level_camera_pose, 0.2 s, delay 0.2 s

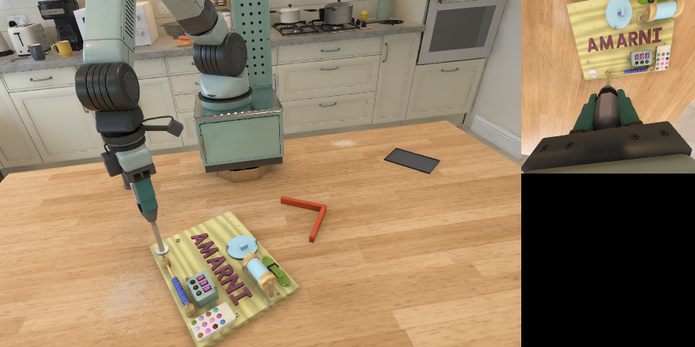R -251 366 499, 0 100 0, 58 0 -81, 34. Camera 575, -4 54 84, 100 7 0
R437591375500600500558500419034

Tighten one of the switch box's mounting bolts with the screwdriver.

R449595368499600499555500416001
